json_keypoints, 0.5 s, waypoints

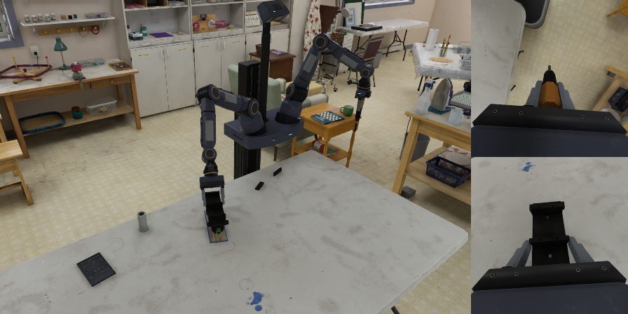R 456 -693 111, 64 -31 -71, -43 -90 1, 74. L 402 398 303, -1 0 -100, -25 97 1, 28. Base. Camera 1535 -1383 1081, -69 52 -50, 60 80 1
{"right": {"points": [379.7, -654.9, 196.0, 476.4, -650.4, 111.0, 435.8, -734.6, 111.8]}, "left": {"points": [402.3, 397.9, 423.1, 395.6, 421.7, 303.2, 407.6, 375.1, 303.0]}, "base": [0.0, 0.0, 0.000]}

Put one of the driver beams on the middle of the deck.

{"right": {"points": [380.5, -655.0, 193.1, 474.2, -656.4, 108.2, 439.5, -728.5, 108.9]}, "left": {"points": [402.4, 398.0, 423.9, 399.1, 408.0, 304.0, 404.2, 388.7, 303.9]}}
